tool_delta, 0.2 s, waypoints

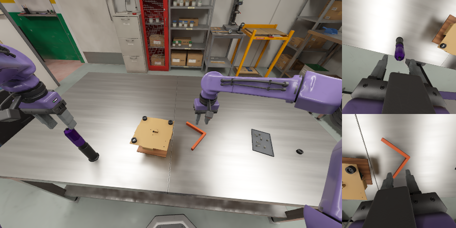R 148 449 401, -1 100 1, 100 1 5, 36. L -383 334 283, 0 100 0, 100 0 -2, 60. Base. Head -3 45. Camera 587, 0 71 71, 100 0 0

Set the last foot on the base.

R482572506500499500500 L500500500500500500500 B500500500 E499500
